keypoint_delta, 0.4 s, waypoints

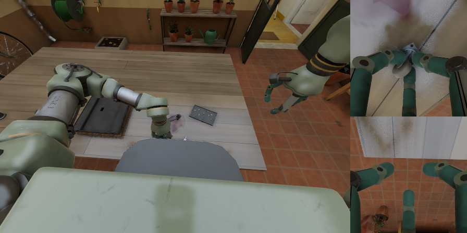R 368 339 263, 0 100 0, 54 0 84, 46, tips 0 -31 147, 26 16 147, -27 16 147. L -66 575 248, -1 100 -1, 83 0 -56, 14, tips 0 14 144, 14 -6 145, -14 -6 145. Base. Camera 1359, 0 85 53, 100 0 0

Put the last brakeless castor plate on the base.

R500500500t500501500i499500500m500499500 L499464501489500508512500493t500500500i495501498m505501498 B500500500
